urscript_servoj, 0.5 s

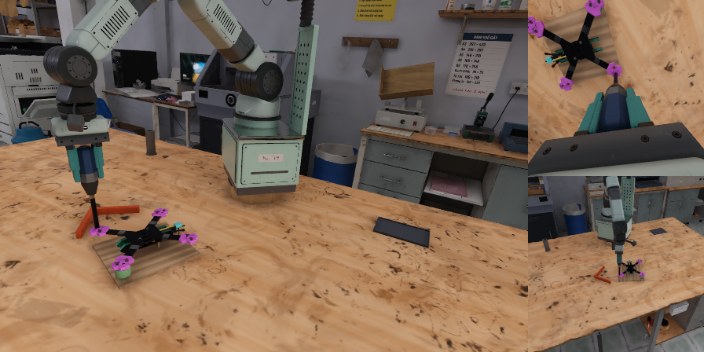R joints -25 44 8 92 -7 45 106, 457 240 949, -1 0 -100, 94 34 -1, 34. Camera 286 953 1220, -29 -88 -37, -96 29 7
servoj([-0.4367, 0.7682, 0.1386, 1.6078, -0.1254, 0.7801, 1.8505])
rq_move(162)

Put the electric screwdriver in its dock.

servoj([-0.1585, 0.8208, 0.3120, 1.5869, 0.0327, 0.7986, 1.5785])
rq_move(190)
